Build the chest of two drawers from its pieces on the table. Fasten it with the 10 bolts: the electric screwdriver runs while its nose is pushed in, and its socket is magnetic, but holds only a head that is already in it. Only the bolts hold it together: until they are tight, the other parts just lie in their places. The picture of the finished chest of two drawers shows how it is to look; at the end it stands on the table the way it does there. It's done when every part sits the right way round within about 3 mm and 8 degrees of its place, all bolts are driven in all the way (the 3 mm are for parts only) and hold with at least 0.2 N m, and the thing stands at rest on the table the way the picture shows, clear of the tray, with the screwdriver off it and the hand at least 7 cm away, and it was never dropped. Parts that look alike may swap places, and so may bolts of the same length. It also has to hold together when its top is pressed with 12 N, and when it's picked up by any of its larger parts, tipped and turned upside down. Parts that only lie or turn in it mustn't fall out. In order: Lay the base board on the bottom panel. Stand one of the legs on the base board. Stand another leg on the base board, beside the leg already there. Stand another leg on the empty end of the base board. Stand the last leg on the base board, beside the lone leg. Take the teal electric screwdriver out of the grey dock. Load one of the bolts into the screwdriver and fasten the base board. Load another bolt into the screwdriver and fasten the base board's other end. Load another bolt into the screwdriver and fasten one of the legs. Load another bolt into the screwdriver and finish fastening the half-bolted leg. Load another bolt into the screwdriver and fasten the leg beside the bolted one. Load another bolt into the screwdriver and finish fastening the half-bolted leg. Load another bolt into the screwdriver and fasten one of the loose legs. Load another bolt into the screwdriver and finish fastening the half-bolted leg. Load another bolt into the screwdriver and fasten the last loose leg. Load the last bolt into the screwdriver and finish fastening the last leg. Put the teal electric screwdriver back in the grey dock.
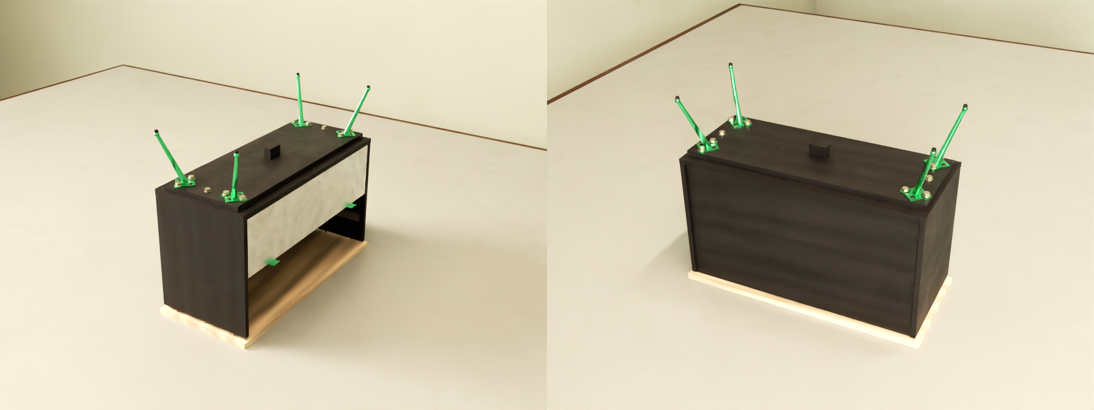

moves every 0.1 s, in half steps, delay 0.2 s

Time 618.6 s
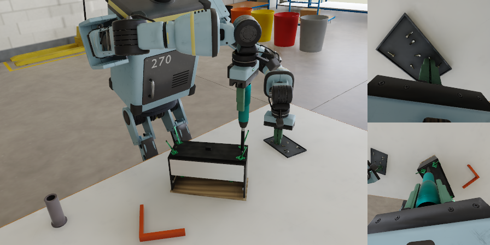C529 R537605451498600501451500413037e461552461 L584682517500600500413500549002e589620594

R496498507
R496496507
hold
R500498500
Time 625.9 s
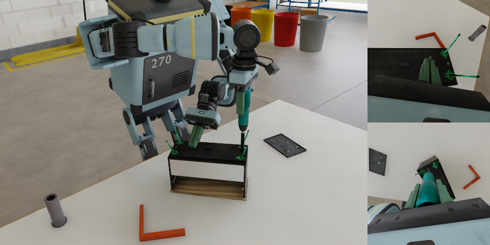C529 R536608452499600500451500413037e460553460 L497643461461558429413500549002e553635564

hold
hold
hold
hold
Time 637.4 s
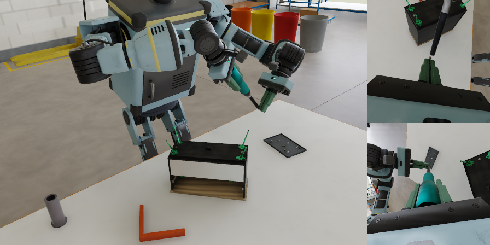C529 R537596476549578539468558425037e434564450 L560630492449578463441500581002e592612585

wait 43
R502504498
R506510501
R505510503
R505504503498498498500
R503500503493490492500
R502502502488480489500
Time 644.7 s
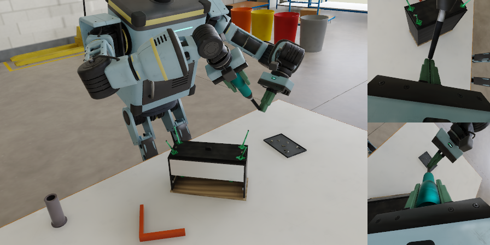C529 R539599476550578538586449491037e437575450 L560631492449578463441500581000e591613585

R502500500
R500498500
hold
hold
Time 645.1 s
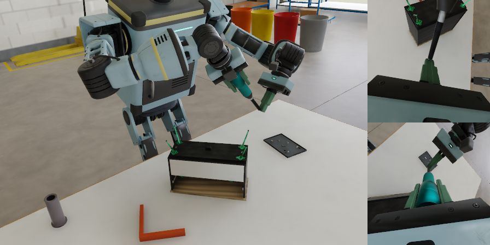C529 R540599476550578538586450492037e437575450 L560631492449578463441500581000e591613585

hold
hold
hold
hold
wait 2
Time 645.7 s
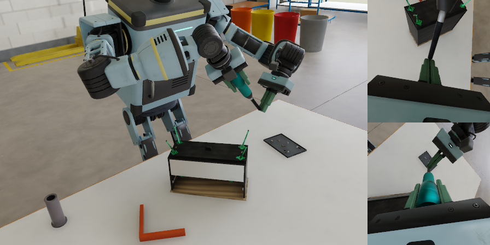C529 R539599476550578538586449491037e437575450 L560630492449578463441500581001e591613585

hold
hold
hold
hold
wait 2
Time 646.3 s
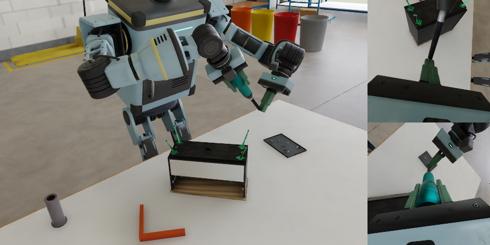C529 R539599476550578538586449491037e437575450 L560631492449578463441500581000e591613585

hold
hold
hold
hold
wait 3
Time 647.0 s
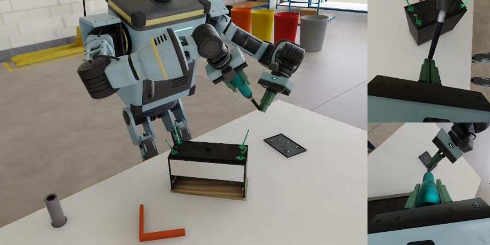C529 R539599476550578538586449491037e437575450 L560630492449578463441500581001e591613585

hold
R500498500
hold
hold
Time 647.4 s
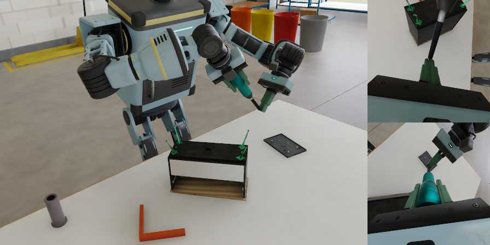C529 R539599476550578538586449491037e437575450 L560631492449578463441500581000e591613585

hold
hold
hold
hold
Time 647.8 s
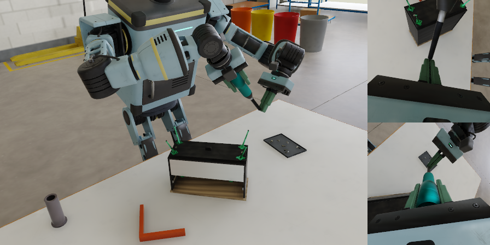C529 R539599476550578538586450491037e437575450 L560630492449578463441500581001e591613585

R500498500502500498500
hold
hold
hold
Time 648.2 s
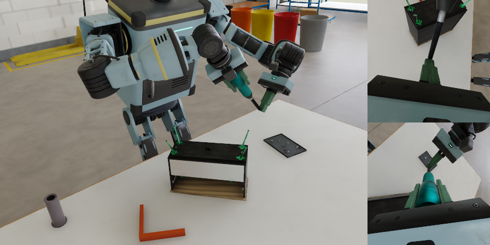C529 R539599476550578539586449491037e437575450 L560631492449578463441500581000e591613585

hold
hold
L498502500500500500512
hold
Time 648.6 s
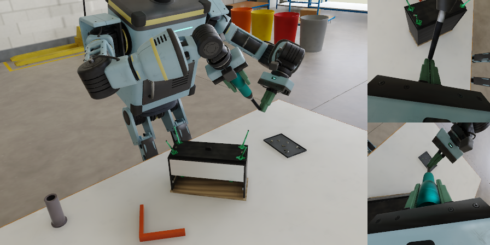C529 R539599476550578539586449491037e437575450 L560630492449578463441500581001e591613585

hold
hold
hold
R497494497 L503498503
R493488494 L509494508502498500500
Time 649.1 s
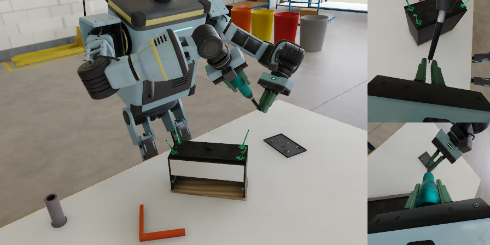C529 R540599476550577539586449491037e437575450 L560631492449578463441500581012e591613585

R490480490497500503500 L517500516508492500500
R487474483494500507500 L522512523516482499500
R488470479489500512500 L524532530525472497500
R491470474486500517500 L527552535533462497500
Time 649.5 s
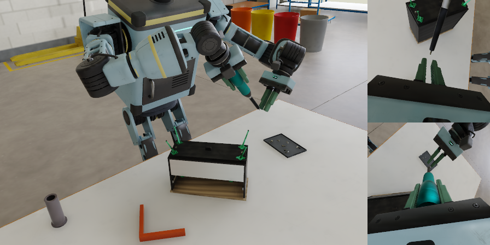C529 R537595473548580537587452492037e437572450 L563631495452580465436495576012e592612588

R496476472483500521500 L528562539538454496500
R498480473481500522500 L530568541538450496500
R500482473481500522500 L532570544536448493500
R503482474481500522500 L533570548535448491500
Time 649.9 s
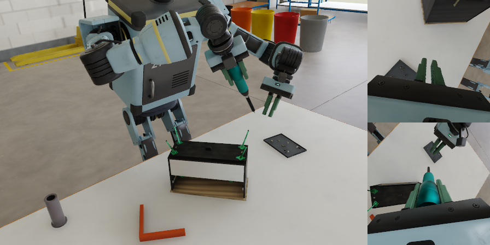C529 R536590467535590527594465497036e443563452 L569644503464590474415480548012e593613593

R503486476480500524500 L531566547531446488500
R505488477480500524500 L527564547529446488500
R505492477481500522500 L527564547527444487500
R503494476481500522500 L527566545526444485500
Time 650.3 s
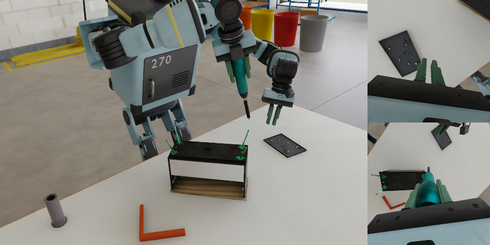C529 R537587462517598513598483501036e453555457 L576659513480597485402480505012e593615598

R502504480484500519500 L526564542522446482500
R503520486486500516500 L524558540518450483500
R502536492492500510500 L518544530513462486500
R501546496 L512526519508474490500
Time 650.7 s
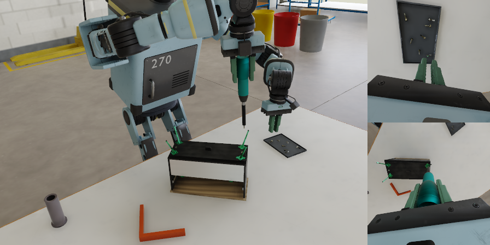C529 R538589458502600501600498503037e461551461 L581673523495600496407494463012e591619602

R500548498 L506512509503486495500
R498542498500500500500
R500528500
R500516502 L500500500
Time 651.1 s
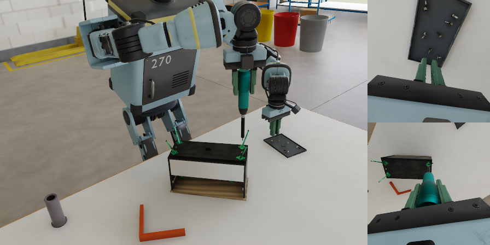C529 R538599457500600499600500503037e461556460 L583676526500600500413500452012e590620603

hold
hold
R500498500
hold
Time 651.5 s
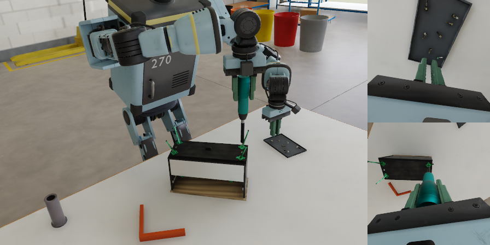C529 R538602457500600499600500503037e461557460 L583676526500600500412500452012e590620603

hold
hold
hold
hold
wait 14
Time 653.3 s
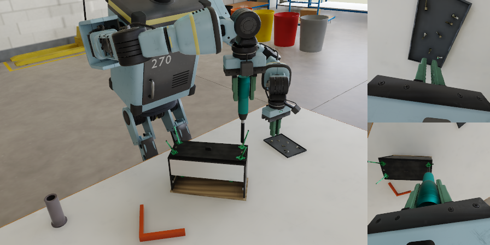C529 R538602457500600499600500503037e461557460 L583676525500600500412500452012e590620603

hold
hold
hold
hold
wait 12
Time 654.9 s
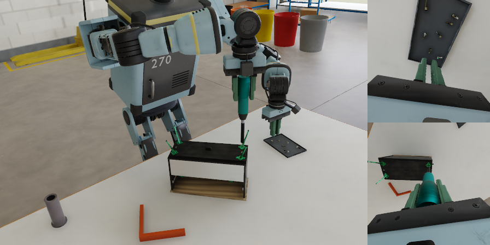C529 R538602457500600499600500503037e461557460 L583676525500600500412500452012e590620603

hold
hold
hold
hold
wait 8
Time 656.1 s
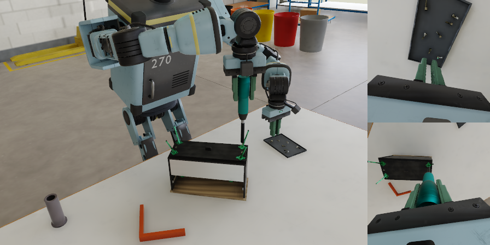C529 R538602457500600499600500503037e461557460 L583676525500600500412500452012e590620603

hold
hold
hold
hold
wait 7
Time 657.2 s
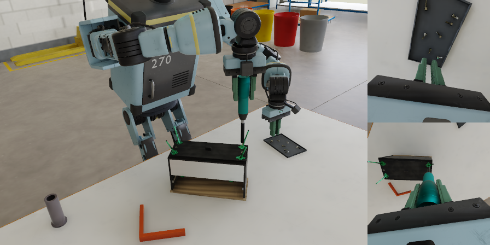C529 R538602457500600499600500503037e461557460 L583676525500600500412500452012e590620603

hold
hold
hold
hold
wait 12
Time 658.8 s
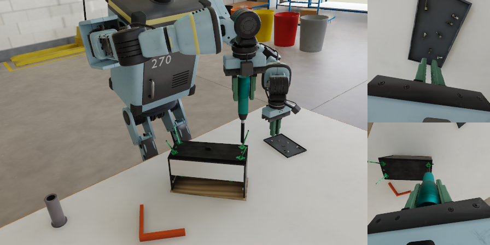C529 R538602457500600499600500503037e461557460 L583676525500600500412500452012e590620603

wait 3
R500500500
R499506496 L503502497500504500500
R497512495 L508506493500508500500
R497512497 L510510492502512500500
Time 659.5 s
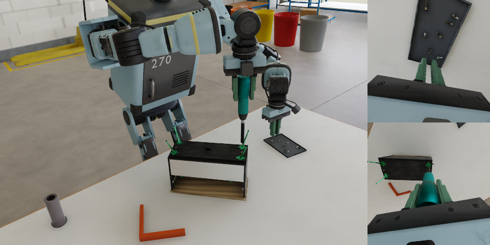C529 R538602457500600499600500503037e461558460 L583676525500600500412500452012e590620602

R498510500 L508514491502512500500
R500504502 L506514493500510500500
R499504504e500494500 L503514495
R501504504 L503514497500502500500
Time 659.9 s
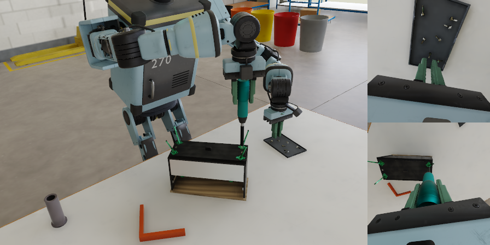C529 R537604456500600499600500503037e460559459 L585679524500600501409500459012e590620600

L500514498
R498502500 L500510500
R497502495500500500500 L500506500
R495504493
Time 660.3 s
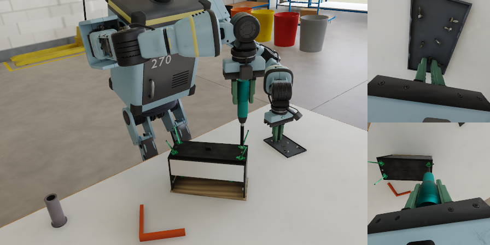C529 R537604457500600498600500503037e460558459 L585682523500600501408500461012e589621600

R497504493 L500504500500500500488
R502502498
R506496501
R505496503
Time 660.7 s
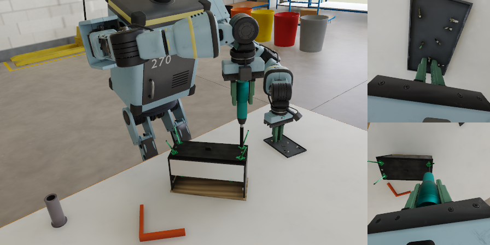C529 R537605456501600499600499503037e460558459 L585682523500600500408500461002e589621600

R503496503
R498498502
R494498501
R492498500
